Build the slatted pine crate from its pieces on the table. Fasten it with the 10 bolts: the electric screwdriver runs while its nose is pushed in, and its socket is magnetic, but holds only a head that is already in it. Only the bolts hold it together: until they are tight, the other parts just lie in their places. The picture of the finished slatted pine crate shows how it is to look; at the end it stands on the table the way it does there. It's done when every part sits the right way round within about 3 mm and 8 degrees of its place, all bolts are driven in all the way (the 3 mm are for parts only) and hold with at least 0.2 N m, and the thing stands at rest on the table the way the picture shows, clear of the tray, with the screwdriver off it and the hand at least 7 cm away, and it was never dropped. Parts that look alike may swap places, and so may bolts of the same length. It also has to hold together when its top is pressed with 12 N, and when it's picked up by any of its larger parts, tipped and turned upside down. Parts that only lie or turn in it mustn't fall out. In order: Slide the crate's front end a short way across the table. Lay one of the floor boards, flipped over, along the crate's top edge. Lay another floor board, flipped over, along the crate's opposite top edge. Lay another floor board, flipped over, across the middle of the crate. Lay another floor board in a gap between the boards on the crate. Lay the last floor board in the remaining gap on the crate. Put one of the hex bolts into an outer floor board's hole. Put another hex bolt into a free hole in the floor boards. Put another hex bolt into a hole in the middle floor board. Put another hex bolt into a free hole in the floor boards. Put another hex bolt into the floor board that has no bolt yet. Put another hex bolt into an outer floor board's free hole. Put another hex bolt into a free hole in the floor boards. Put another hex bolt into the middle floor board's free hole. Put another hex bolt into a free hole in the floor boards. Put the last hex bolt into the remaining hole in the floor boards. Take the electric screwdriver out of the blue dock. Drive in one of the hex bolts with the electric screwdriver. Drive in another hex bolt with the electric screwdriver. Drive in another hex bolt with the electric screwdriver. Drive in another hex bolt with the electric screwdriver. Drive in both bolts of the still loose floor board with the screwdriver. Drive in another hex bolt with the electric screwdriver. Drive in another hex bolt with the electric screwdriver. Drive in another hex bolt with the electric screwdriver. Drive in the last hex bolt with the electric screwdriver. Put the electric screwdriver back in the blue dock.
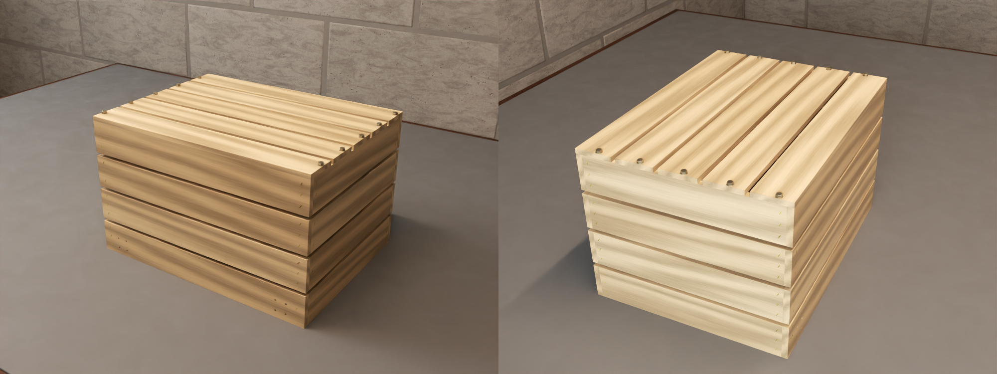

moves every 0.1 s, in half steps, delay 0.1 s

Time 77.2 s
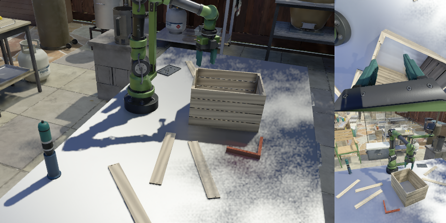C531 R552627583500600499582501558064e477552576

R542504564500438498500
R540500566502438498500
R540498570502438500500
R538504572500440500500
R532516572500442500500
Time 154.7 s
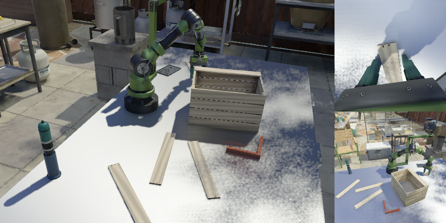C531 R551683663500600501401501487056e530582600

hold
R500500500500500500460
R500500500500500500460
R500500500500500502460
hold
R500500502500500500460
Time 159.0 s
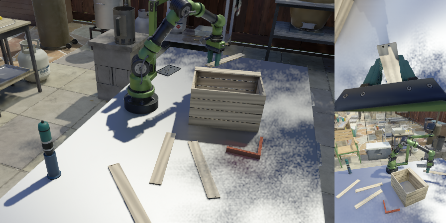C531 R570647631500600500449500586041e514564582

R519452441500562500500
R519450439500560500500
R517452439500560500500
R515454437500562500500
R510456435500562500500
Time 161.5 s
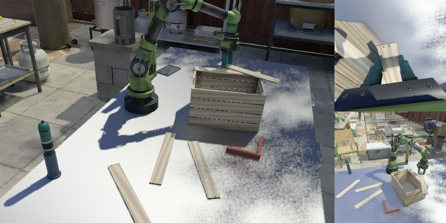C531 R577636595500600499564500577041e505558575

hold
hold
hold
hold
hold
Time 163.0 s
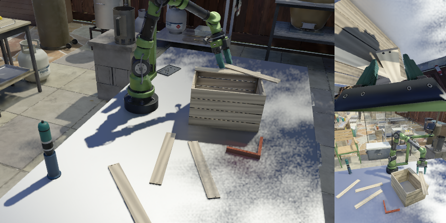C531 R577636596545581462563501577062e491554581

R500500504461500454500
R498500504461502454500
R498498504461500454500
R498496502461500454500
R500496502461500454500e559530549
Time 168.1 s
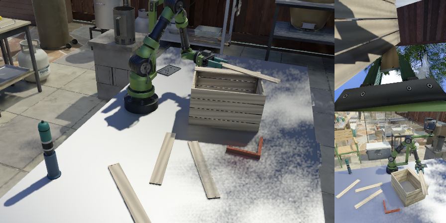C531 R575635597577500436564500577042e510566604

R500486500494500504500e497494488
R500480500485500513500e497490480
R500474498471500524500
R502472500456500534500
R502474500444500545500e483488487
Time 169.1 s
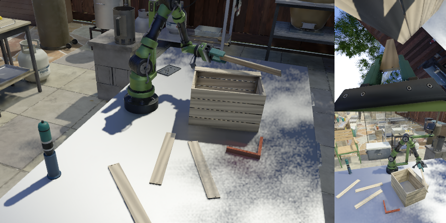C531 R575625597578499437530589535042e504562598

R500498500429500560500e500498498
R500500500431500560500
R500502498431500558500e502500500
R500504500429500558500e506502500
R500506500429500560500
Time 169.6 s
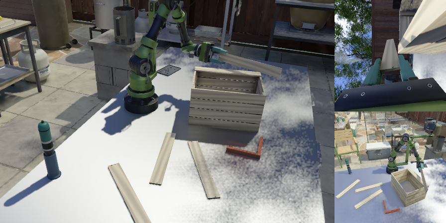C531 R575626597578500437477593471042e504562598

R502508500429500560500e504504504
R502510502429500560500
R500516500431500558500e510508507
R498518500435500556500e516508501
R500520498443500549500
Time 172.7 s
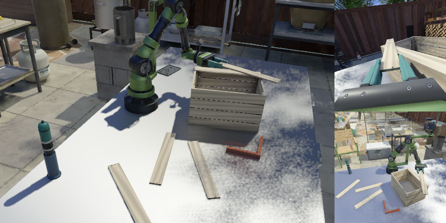C531 R575636598577501436436500423044e510567604

hold
R500500500502500500500
hold
R500500500504500504500
R500500498509500510500
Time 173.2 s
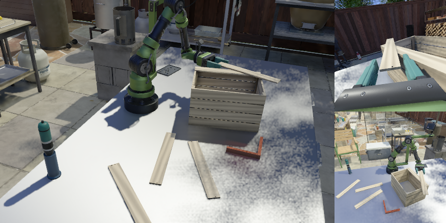C531 R575636598577503437436500423062e510566603

R500496498515500519500
R500494500524500527505
R502490500530500534500
R502486500534500540500
R502480500536500544500
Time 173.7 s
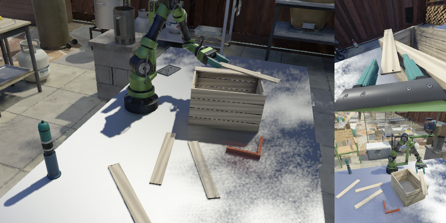C531 R575634597571537441436500423067e499557589

R500478500538500544497
R498476500538502542500
R500476500538504538500
R500476500540510528500
R500478500537520518500
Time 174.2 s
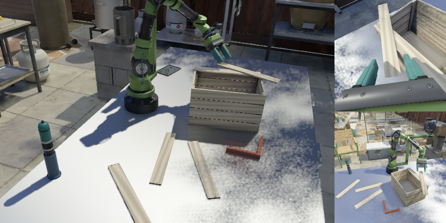C531 R575627597549577460433504426064e487553581

R502484500534532506500
R502488500534544498500
R502492498532550492500
R500494496530552490500
R500496498530554490500
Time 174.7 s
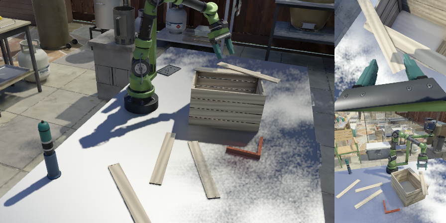C531 R576624597537587469413522456064e488553580

R500498500528556490500
R500500500526556491500
R502500500526554493500
R502498498526556493500
R500500496524556493500
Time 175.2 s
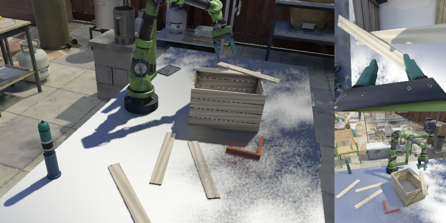C531 R576623597529592475406533512064e490554580

R500500496524556495500
R502500498524558497500
R502498500522558497500
R500498500520558497500
R502498498518558497500
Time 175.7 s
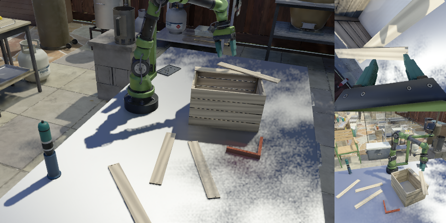C531 R576623596521596481430528565064e493554579

R502500498518558497500
R502498498518558499500
R500498498516560501500
R500498498514560501500
R500500500514560501500
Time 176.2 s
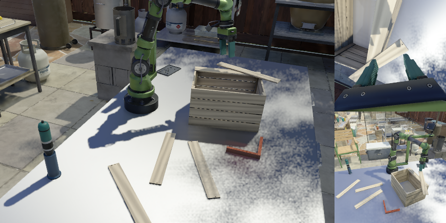C531 R577623596513598487476515596064e496555579

R502498500514560501500
R502498500514560503500
R500498500512560503500
R500500498510560505500
R500502500508554506500
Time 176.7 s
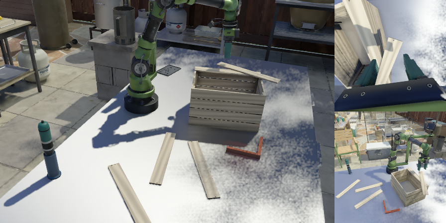C531 R577622595505600495532503595064e500556579

R502508498508548506500
R502514498506536504500
R502518498504524502500
R502516500502514502500
R502514500
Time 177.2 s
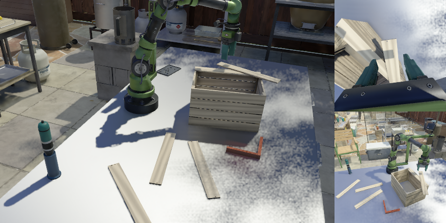C531 R577626595500600500564500577064e502557579

R500510500
hold
hold
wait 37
R500502500
R500506500
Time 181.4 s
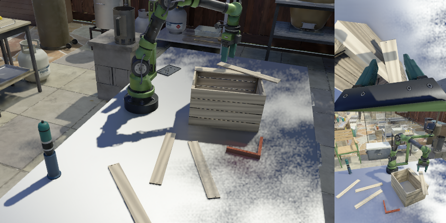C531 R577627595500600500564501577064e502557579

R500514500500500498492
R502524500
R502530500
R500530502
R500524502498502500500
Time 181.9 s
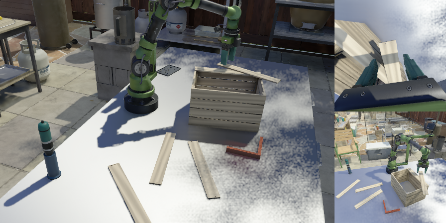C531 R578633595500600500564500577057e503558579

R500516502
R500508500500500500500
hold
hold
R500500500500500500460
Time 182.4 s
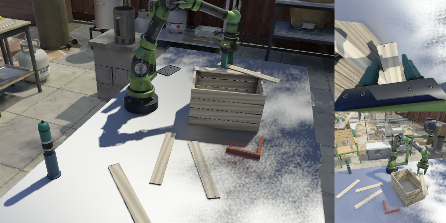C531 R577636595500600499564501577056e504558579

R500500500500500500460
R500500500500500500460
R500500500500500500460
R500500500500500500490
R500500500500500500490
R500500500500500500490
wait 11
R500496500
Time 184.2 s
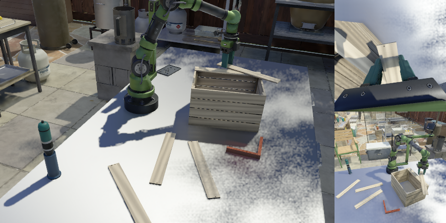C531 R577636595500600499564501577042e504558579

R500494500
R502490500
R500486500
R500478500
R500472500
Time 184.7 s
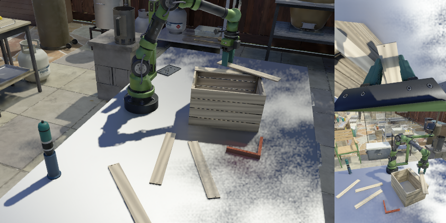C531 R578631595500600499564500577042e503558579

R502476498500502500500
R504482496500504500500
R507486490500514500500
R511488481500526498500
R516490471500538498500
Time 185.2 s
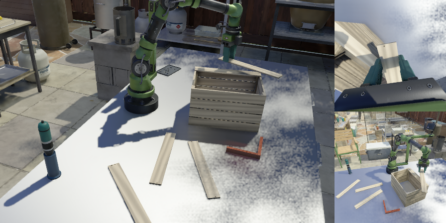C531 R579627592501600499574500567042e503558579

R520492463500548500500
R522494459500554500500
R524500457498558500500
R522502455498560500500
R519500453500560498500
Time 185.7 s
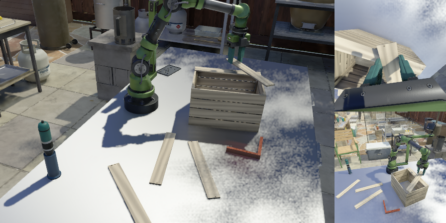C531 R585626582500600499597501525042e508560578

R519498449500560498500
R519500447500560498500
R519502447500558500500
R517502447500558500500
R517502447500560500500
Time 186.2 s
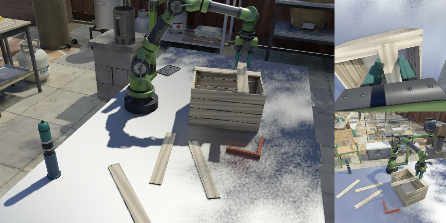C531 R591626567500600499593500464042e513563576

R515500445498560498500
R511500443498560500500
R509498443500560500500
R509498443500558500500
R507498444500558500500
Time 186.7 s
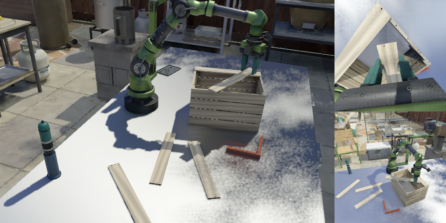C531 R594626552499600499559500419042e519566573

R505500444500560500500e515512477
R501502444500560500500
R501502442498558500500
R501504442498558500500
R501508446500554500500
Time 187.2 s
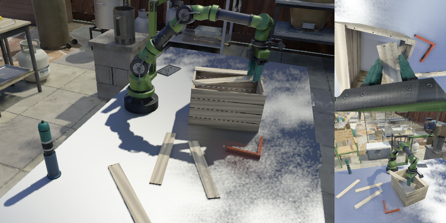C531 R595627538499600500513500401042e523570567

R501516452500546500500
R502522466500534500500
R501524476498522500500
R501520490500510500500
R500516498500504500500
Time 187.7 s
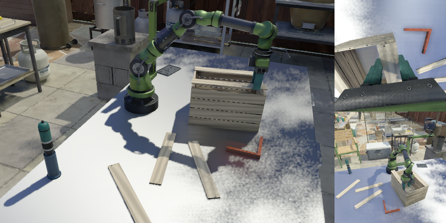C531 R595632529499600500484500401042e526573565

R500510502
hold
hold
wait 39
R500504500
R500510502
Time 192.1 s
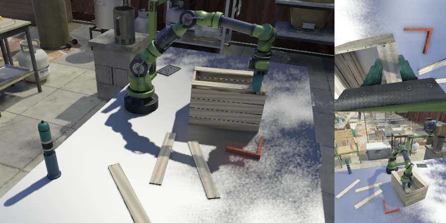C531 R595633530500600500484500401042e526573565

R500512502
R500512500
hold
hold
hold
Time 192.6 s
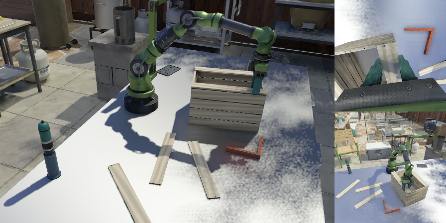C531 R595636530499600500484500401042e526574565

hold
hold
R500500500
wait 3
R500502502
R500504502
R502504500
R502504500
R502504500
R500504500500500498500
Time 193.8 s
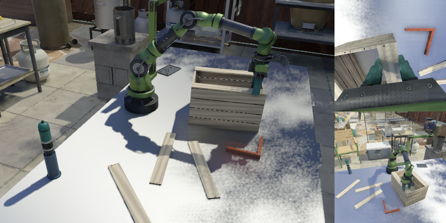C531 R596637530499600500484500401042e527574565

hold
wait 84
R502502500500500500514
hold
hold
hold
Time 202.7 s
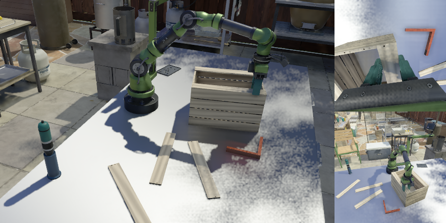C531 R596637530500600500484500401049e527574565

R500500500
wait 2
R500498500
R498494500
R498488500
R500484500
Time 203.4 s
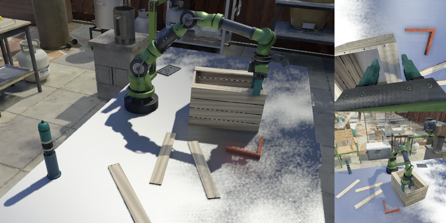C531 R595636530500600500484500401056e526573565

R500478500
R500474498
R500476496500498500500
R498484492500496500505
R489486481500492500500
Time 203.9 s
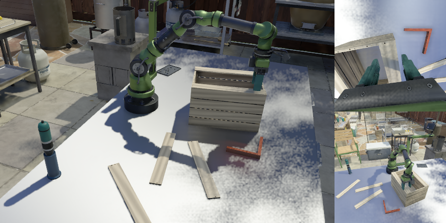C531 R595630529500600500485500401056e526573564

R480484463500484500508
R469488444500476500500
R458498430500470500500
R450506423500466500500
R445510419500464500500
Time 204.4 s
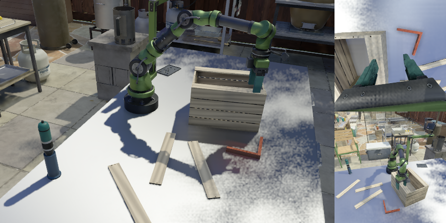C531 R586629513500600500508500400064e522572557

R441514419500464500500
R436522425500464500500
R432526430500464500500
R432524430500464500500
R432524434500462500500
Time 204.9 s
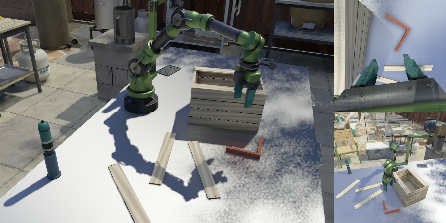C531 R571633494500600500538500408064e515570548

R431526440498462500500
R429528440498464500500
R429528440500464502500
R427528442500464502500
R421528444500464500500
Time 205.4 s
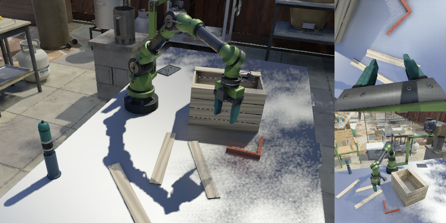C531 R550641476500600500570500429064e509570540

R419528448500464500500
R419528452500462500500
R417530456500462500500
R414530461498464500500
R408528465498464500500
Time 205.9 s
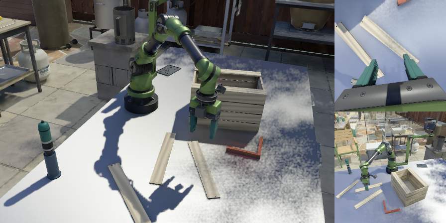C531 R528650462500600500590500457064e500571532

R402526467500462500500
R402530471500462502500
R408532473500464502500
R409532479500464500500
R403528485500462500500
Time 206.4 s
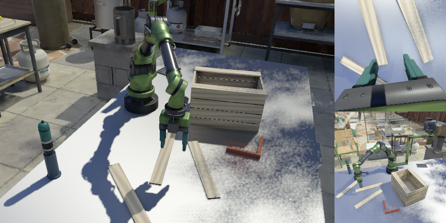C531 R502658454500600500599500490064e489572526

R399526492500462500500e471504490
R397528494500462500500e485508489
R402530495500462500500e489510487
R404532501500462502500e489512485
R412532505498464502500e491512484
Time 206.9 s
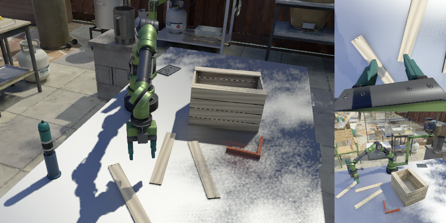C531 R478665452500600500598500522064e484574522

R422532506500470500500e491514484
R440532507500476500500e493516484
R458528506500484500500e499514486
R476522503500490500500
R492516502e510508493
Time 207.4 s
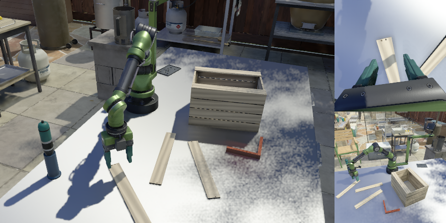C531 R461673453500600500590500543064e482578518

R500510502
hold
hold
hold
hold
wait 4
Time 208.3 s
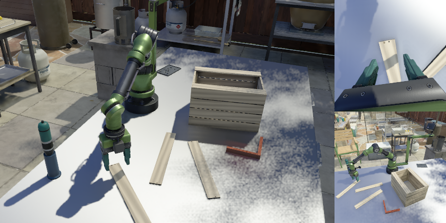C531 R461675454500600500590500544064e484579518

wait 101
R498506500
R498512502500500500492e510508495
R498520502
R500526500e517518489
R498528500498500500500
R498526500
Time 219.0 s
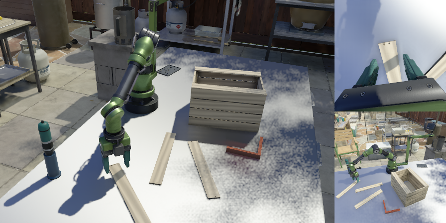C531 R460679454500600500590500544056e486582516

R498518500
R500510500
hold
hold
R500500500500500500460
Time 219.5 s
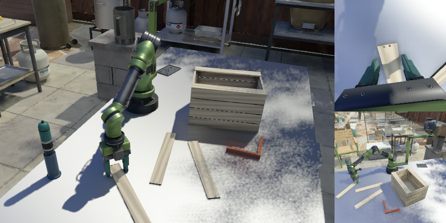C531 R460683454500600499590500544056e486583515

R500500500500500500460
R500500500500500500460
hold
hold
R500500500500500500460
R500500500500500500490
R500500500500500500490
R500500500500500500490
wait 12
R500498500
R500496500
R500492500
